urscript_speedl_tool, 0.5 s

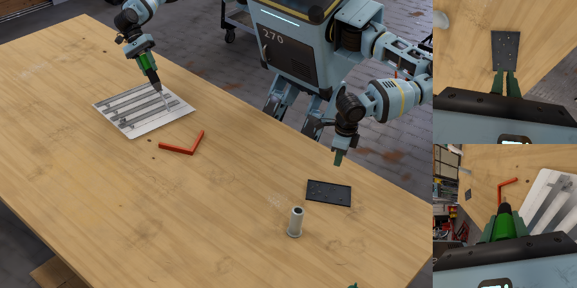R -214 1070 1711, 45 66 -60, -80 59 6, 33. L 422 1126 1288, 0 100 1, 40 0 92, 9. Base. Camera 2036, 2 64 77, 100 -3 0

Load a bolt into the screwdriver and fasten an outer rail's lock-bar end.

speedl(in_tool([0.000, 0.000, 0.000, 0.00, 0.00, 0.00]), a=5) # right
rq_move(255) # right
speedl(in_tool([0.026, -0.008, 0.087, -0.01, -0.01, -0.42]), a=5) # left
rq_move(233) # left
set_base([0.000, 0.000, 0.000])
